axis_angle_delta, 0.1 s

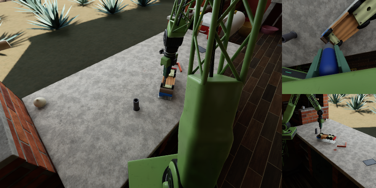R 645 -76 205, -3 0 -100, 61 -79 -1, 32. Base. Head -8 48. Camera 18 184 740, 66 -9 -74, -14 -99 0

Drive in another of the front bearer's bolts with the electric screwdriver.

position: 0.1 -0.1 -0.2; rotation: -1.00 0.03 0.07 0.7; gripper: 0.0
base: 0.0 0.0 0.0
head: 0.1 0.0
